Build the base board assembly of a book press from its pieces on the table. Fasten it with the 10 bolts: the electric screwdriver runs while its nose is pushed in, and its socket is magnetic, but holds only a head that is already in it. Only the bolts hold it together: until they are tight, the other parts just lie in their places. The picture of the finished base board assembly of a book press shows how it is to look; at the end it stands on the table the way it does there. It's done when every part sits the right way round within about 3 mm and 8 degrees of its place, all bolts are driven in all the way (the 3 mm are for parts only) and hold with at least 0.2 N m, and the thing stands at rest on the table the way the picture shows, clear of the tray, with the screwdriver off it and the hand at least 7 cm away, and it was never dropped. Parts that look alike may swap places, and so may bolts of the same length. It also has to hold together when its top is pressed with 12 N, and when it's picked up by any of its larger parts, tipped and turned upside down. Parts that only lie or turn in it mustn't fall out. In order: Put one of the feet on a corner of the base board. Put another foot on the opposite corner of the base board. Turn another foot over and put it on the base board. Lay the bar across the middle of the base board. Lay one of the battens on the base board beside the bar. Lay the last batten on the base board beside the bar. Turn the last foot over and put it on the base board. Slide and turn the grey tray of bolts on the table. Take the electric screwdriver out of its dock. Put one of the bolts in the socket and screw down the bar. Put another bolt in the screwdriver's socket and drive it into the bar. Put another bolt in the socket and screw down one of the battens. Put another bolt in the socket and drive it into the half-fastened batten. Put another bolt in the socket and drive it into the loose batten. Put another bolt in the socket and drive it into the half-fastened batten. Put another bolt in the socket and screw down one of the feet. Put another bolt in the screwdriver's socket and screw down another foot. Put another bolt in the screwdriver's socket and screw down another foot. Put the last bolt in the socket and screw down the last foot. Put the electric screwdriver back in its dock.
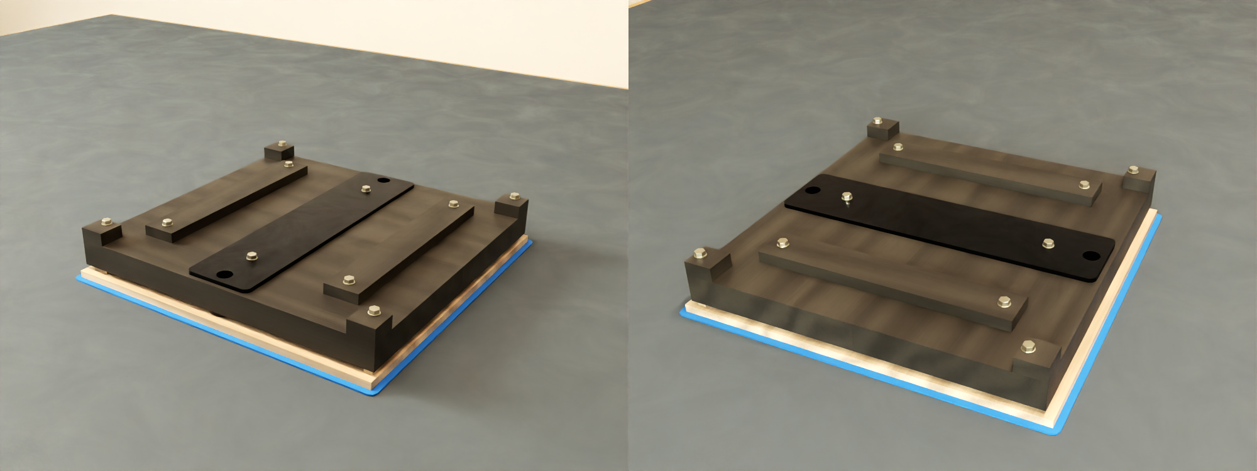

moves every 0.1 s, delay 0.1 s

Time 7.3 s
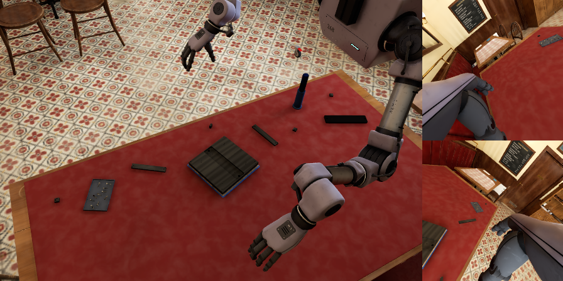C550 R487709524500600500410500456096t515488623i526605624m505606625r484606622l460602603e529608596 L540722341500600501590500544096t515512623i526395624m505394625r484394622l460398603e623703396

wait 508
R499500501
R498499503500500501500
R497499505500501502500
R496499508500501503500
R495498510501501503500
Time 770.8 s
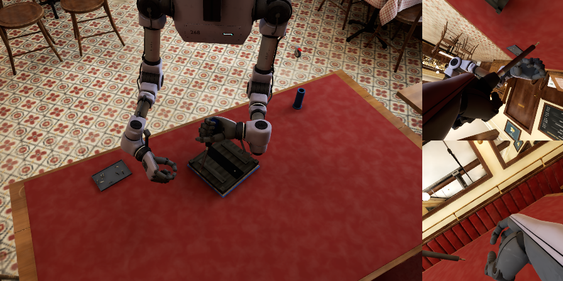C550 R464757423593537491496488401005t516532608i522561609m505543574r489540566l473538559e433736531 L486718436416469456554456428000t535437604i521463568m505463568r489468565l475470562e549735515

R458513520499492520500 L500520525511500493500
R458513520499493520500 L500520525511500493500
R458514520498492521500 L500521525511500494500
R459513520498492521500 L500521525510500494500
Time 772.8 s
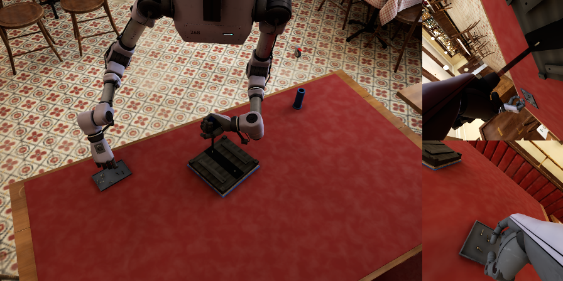C550 R390793458496600508547509412005t516532608i522561609m505543574r489540566l473538559e397721550 L487754467414514451546479414000t535437604i521463568m505463568r489468564l475470562e550734546

hold
hold
hold
hold
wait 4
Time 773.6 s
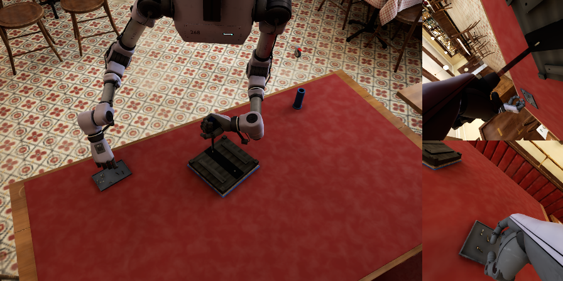C550 R390793458496600508547509412005t516532608i522561609m505543574r489540566l473538559e397721550 L487754467414514451546479414000t535437604i521463568m505463568r489468564l475470562e550734546

hold
hold
hold
hold
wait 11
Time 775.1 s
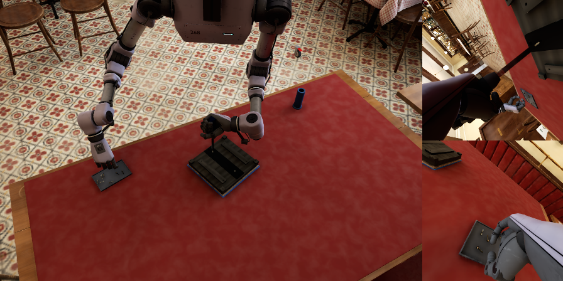C550 R390793458496600508547509412005t516532608i522561609m505543574r489540566l473538559e397721550 L487754467414514451546479414000t535437604i521463568m505463568r489468564l475470562e550734546

hold
hold
hold
hold
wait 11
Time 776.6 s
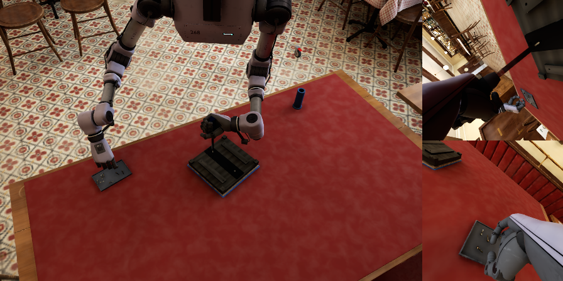C550 R390793458496600508547509412005t516532608i522561609m505543574r489540566l473538559e397721550 L487754467414514451546479414000t535437604i521463568m505463568r489468564l475470562e550734546

hold
hold
hold
hold
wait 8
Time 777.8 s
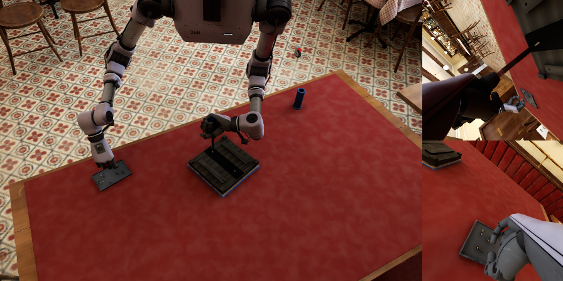C550 R390793458496600508547509412005t516532608i522561609m505543574r489540566l473538559e397721550 L487754467414514451546479414000t535437604i521463568m505463568r489468564l475470562e550734546

hold
hold
hold
hold
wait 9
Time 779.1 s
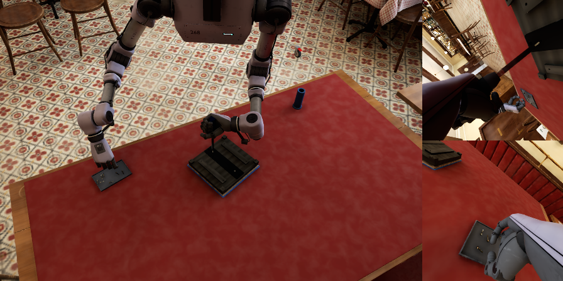C550 R390793458496600508547509412005t516532608i522561609m505543574r489540566l473538559e397721550 L487754467414514451546479414000t535437604i521463568m505463568r489468564l475470562e550734546

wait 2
L500501500
L500502500
L500503500
L500503500
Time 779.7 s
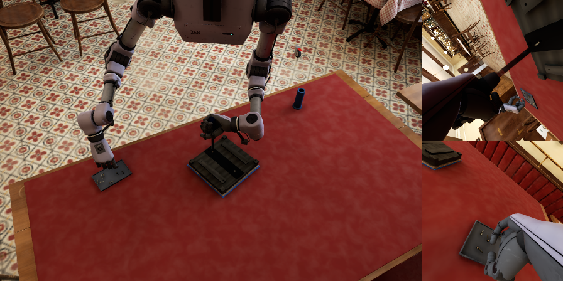C550 R390793458496600508547509412005t516532608i522561609m505543574r489540566l473538559e397721550 L487755467414514451546479414000t535437604i521463568m505463568r489468564l475470562e550734546

hold
L501501500
L501501500
L500502500
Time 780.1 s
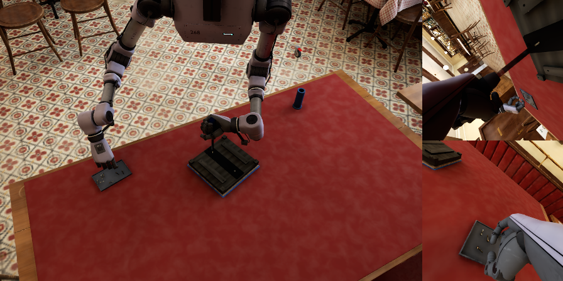C550 R390793458496600508547509412005t516532608i522561609m505543574r489540566l473538559e397721550 L487756467414514451546479414000t535437604i521463568m505463568r489468564l475470562e550734546

hold
L500502500
L500503500
L500504500
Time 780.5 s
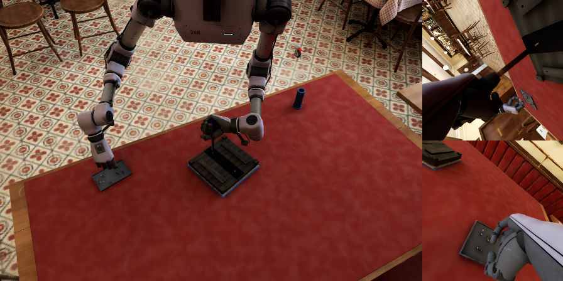C550 R390793458496600508547509412005t516532608i522561609m505543574r489540566l473538559e397721550 L487757467414514451546479414000t535437604i521463568m505463568r489468564l475470562e550734546

hold
hold
L500500500
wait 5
L500501500
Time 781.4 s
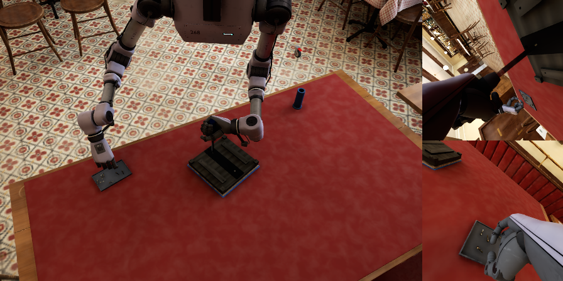C550 R390793458496600508547509412005t516532608i522561609m505543574r489540566l473538559e397721550 L487758467414514451546479414000t535437604i521463568m505463568r489468564l475470562e551734546

L500503500
L500504500
L500505500
hold
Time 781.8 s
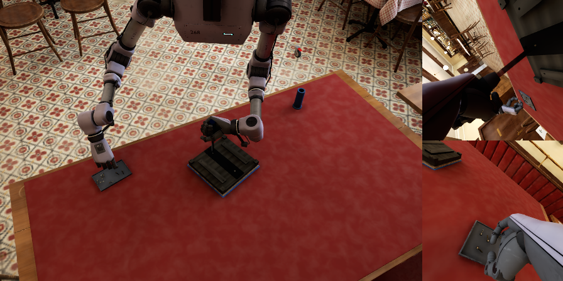C550 R390793458496600508547509412005t516532608i522561609m505543574r489540566l473538559e397721550 L487759467414514451546479414000t535437604i521463568m505463568r489468564l475470562e551734545

hold
hold
hold
hold
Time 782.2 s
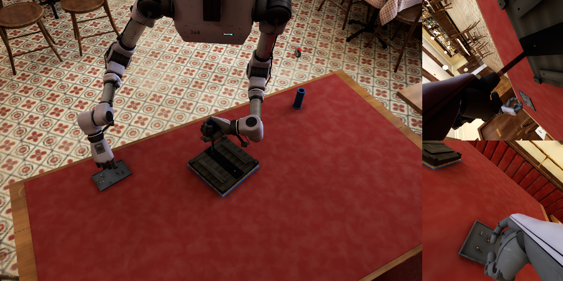C550 R390793458496600508547509412005t516532608i522561609m505543574r489540566l473538559e398721550 L487759467414515451546479414000t535437604i521462568m505463568r489468564l475470562e551734545

L500504501
hold
hold
L501503501
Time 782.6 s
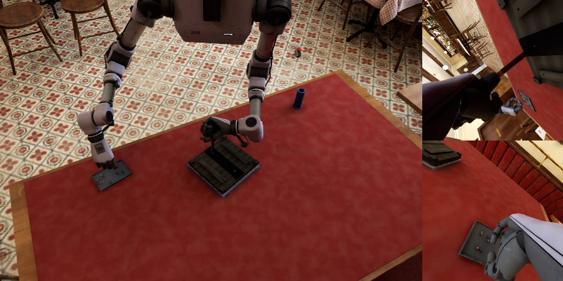C550 R390793458496600508547509412005t516532608i522561609m505543574r489540566l473538559e398721550 L486760467414515451546479414000t535437604i521463568m505463568r489468564l475470562e550734545

L501504501
hold
hold
hold
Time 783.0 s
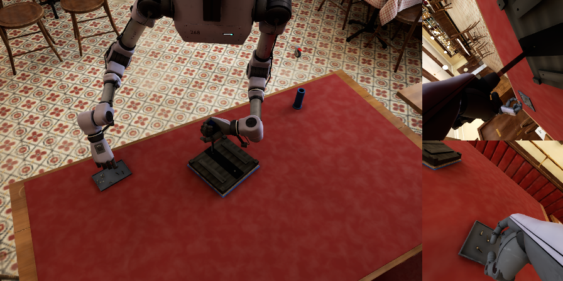C550 R390793458496600508547509412005t516532608i522561609m505543574r489540566l473538559e397721550 L487760467414515451546479414000t535437604i521463568m505463568r489468564l475470562e551734545

hold
L501504501
hold
hold
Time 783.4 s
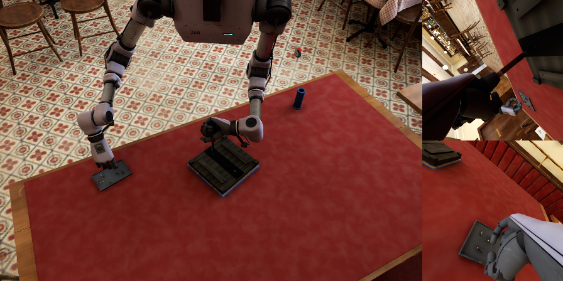C550 R390793458496600508547509412005t516532608i522561609m505543574r489540566l473538559e397721550 L487760467414515451546479414000t535437604i521462568m505463568r489468564l475470562e551734545

hold
L500504501
hold
hold
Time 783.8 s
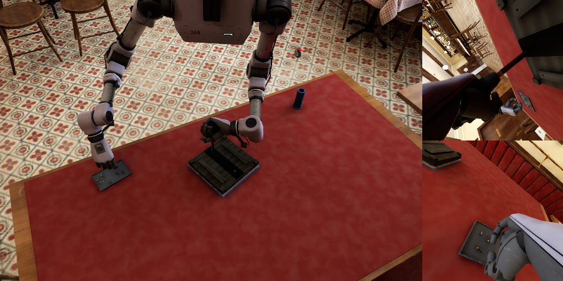C550 R390793458496600508547509412005t516532608i522561609m505543574r489540566l473538559e397721550 L486760467414515451546479414000t535437604i521463568m505463568r489468564l475470562e550734545

hold
hold
hold
L501504501
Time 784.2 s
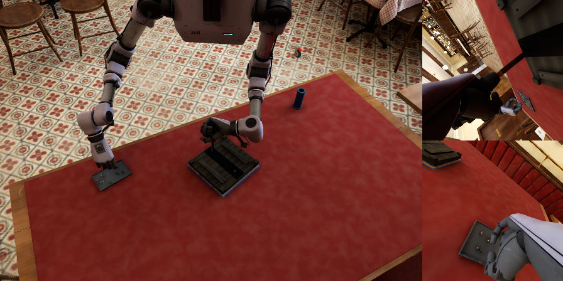C550 R390793458496600508547509412005t516532608i522561609m505543574r489540566l473538559e397721550 L486760467414515451546479414000t535437604i521463568m505463568r489468564l475470562e550734545

hold
hold
hold
hold
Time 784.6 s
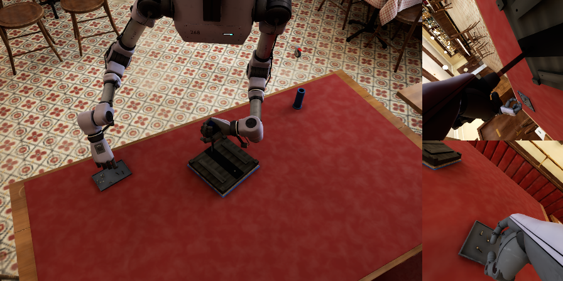C550 R390793458496600508547509412005t516532608i522561609m505543574r489540566l473538559e397721550 L487760467414515451546479414000t535437604i521462568m505463568r489468564l475470562e551734545

hold
hold
L501504501
hold
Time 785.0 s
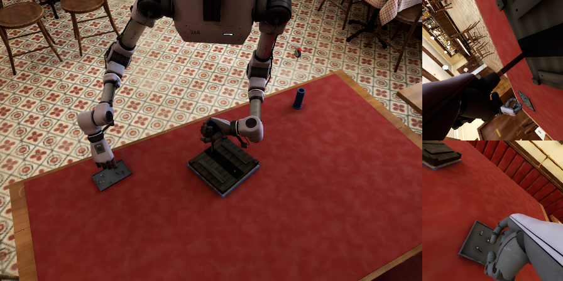C550 R390793458496600508547509412005t516532608i522561609m505543574r489540566l473538559e397721550 L487761467414515451546479414000t535437604i521463568m505463568r489468564l475470562e551734545

hold
hold
hold
hold
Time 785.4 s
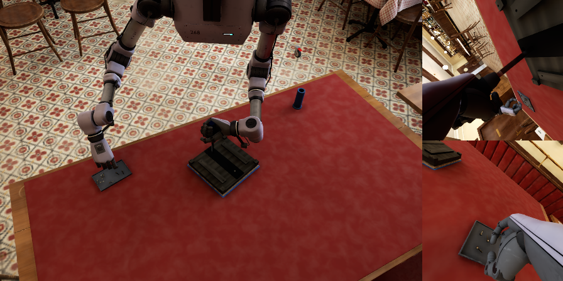C550 R390793458496600508547509412005t516532608i522561609m505543574r489540566l473538559e397721550 L487761467414515451546479414000t535437604i521462568m505463568r489468564l475470562e551734545

L500504501
hold
hold
hold
